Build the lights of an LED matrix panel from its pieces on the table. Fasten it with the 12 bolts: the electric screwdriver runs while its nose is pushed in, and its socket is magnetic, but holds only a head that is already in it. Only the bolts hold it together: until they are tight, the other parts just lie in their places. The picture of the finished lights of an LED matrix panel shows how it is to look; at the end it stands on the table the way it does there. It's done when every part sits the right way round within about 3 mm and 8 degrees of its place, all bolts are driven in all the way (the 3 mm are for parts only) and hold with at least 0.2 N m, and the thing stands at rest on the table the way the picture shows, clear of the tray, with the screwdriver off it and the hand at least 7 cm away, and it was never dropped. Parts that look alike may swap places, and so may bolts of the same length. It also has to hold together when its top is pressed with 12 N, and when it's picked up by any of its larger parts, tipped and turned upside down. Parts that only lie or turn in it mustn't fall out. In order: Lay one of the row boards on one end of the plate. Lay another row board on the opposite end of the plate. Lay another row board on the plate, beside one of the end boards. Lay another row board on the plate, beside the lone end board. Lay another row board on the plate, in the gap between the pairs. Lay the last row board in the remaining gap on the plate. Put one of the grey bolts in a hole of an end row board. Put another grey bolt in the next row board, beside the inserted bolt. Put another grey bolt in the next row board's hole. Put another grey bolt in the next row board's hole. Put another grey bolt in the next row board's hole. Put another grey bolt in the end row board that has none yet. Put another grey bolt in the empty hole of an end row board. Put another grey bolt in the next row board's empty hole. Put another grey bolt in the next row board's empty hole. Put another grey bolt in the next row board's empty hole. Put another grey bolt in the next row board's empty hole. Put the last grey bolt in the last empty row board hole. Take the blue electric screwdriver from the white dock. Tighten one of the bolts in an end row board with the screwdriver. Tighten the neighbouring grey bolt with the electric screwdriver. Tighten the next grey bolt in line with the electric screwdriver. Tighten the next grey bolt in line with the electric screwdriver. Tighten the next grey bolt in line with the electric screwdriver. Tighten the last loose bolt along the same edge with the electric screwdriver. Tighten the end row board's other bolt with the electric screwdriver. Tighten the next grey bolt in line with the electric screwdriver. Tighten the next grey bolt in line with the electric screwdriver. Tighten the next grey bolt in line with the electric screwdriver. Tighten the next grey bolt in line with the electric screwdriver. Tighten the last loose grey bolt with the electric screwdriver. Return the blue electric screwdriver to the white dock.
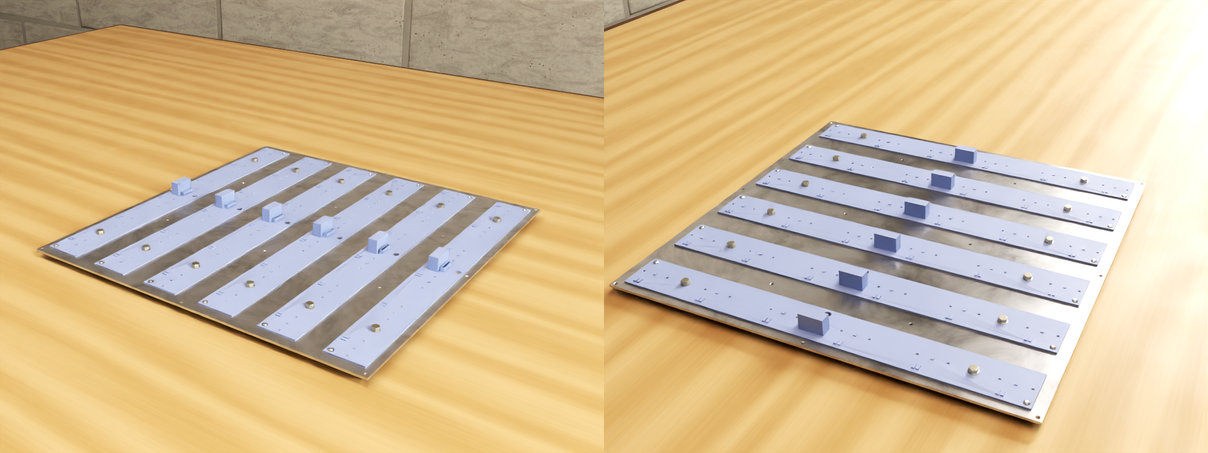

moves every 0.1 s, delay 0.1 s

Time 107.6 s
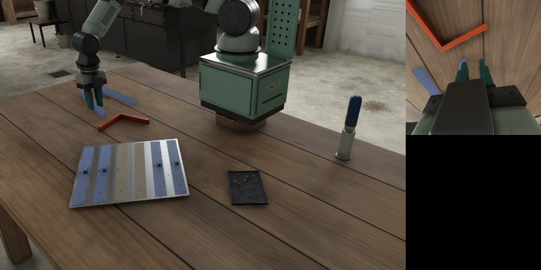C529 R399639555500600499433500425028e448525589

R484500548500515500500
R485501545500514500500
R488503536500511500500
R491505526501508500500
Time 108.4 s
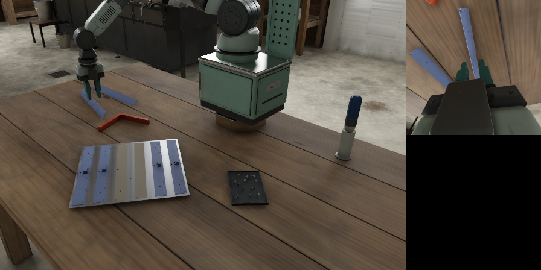C529 R390641580500600500416500446028e450532601

hold
hold
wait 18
R500501500500501500494
R500506501
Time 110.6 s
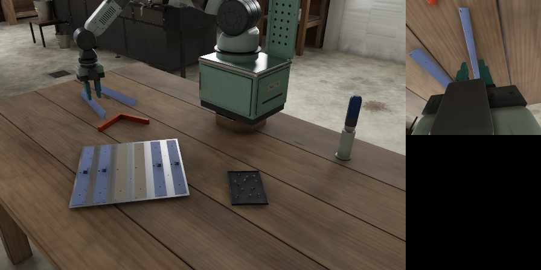C529 R390642580500600500416500446028e450532601

R500513501
R500519501500500500504e497515503
R500521501
R498517501
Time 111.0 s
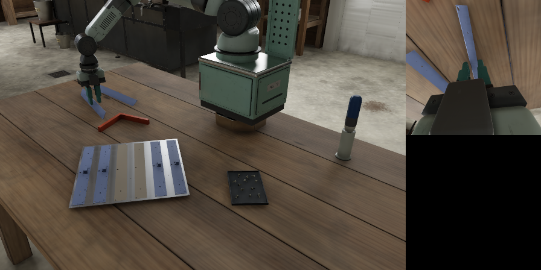C529 R390648581500600500416500446022e449536601

R497511498
R496505497
R495502496
R494500496
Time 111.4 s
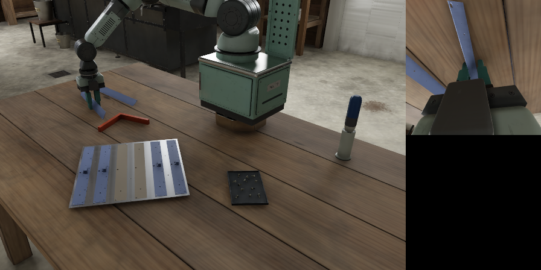C529 R389652580500600500416500446022e448540601

R494499496
R494499496
R494500496
R493501496
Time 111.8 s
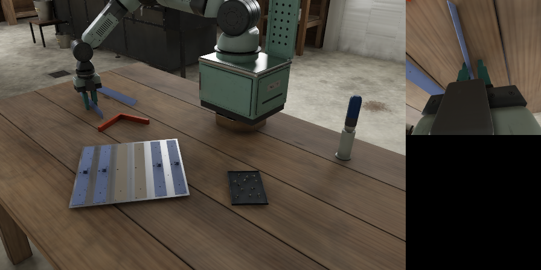C529 R386652578500600500416500446022e446542598

R494501495
R494500496
R496499498
R498500499
